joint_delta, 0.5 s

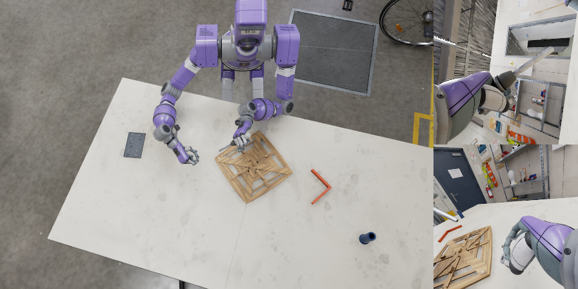R joints 49 40 1 91 87 -69 11, 548 -238 102, -7 78 -62, 99 10 2, 0, tips 17 40 105, 20 53 107, 6 45 63, -10 43 56. L joints 60 6 -46 119 -43 -58 3, 584 -10 263, 90 33 -28, -43 62 -66, 0, tips 35 -63 103, 20 -37 69, 5 -35 68, -9 -33 63. Torso joints 354. Base. Camera 1170 -88 1689, -40 -4 -92, -1 100 -3

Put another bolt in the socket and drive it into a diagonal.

R557468460464515475503500t500503499i500497498m500499500r500500500 L501499502501505498498500t499499500i501490489m500491493r499492490 B500500500
